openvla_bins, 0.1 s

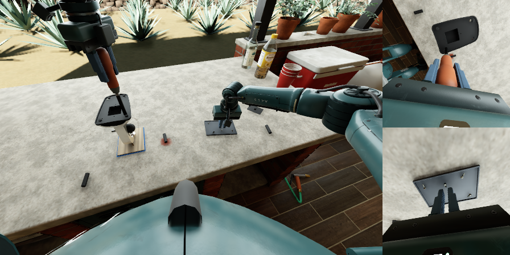R 149 -11 693, -1 55 84, -100 3 -3, 10. L -226 -147 396, -1 69 72, 25 -70 67, 34. Base. Camera 528, 0 -68 -73

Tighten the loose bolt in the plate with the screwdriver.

128 128 128 128 128 128 23 128 128 128 128 128 128 0 128 128 128
